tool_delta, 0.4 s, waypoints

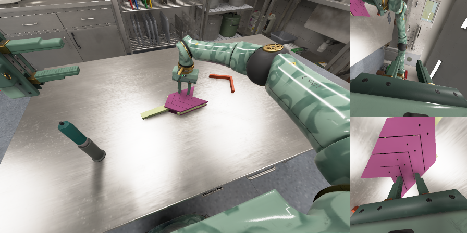R 45 453 515, 0 100 -1, -97 0 25, 34. L -213 135 247, 95 1 30, 1 -100 2, 42. Base. Head -18 52. Camera 495, 0 79 62, 100 0 0

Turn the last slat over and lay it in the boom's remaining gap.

R501500498500500499500 L500497499503500503518 B500501500 E501500
